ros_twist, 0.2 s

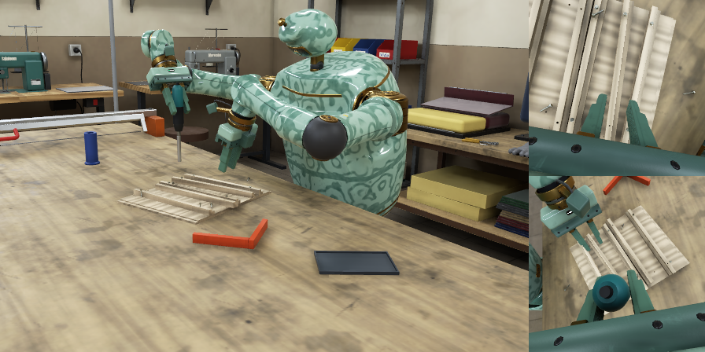R 529 -152 219, -1 60 -80, 100 0 0, 29. L 465 -11 85, 9 -33 -94, -94 -34 3, 29. Base. Camera 1206 1175 439, -57 -78 -26, -81 58 2

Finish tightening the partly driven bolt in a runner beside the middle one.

right_twist: {linear: {x: 0.000, y: 0.046, z: -0.006}, angular: {x: 0.00, y: 0.00, z: 0.00}}
right_gripper: {position: 0.001}
left_twist: {linear: {x: -0.021, y: 0.017, z: 0.003}, angular: {x: 0.12, y: -0.06, z: 0.23}}
left_gripper: {position: 0.029}
cmd_vel: {linear: {x: 0.000, y: 0.000}, angular: {z: 0.00}}
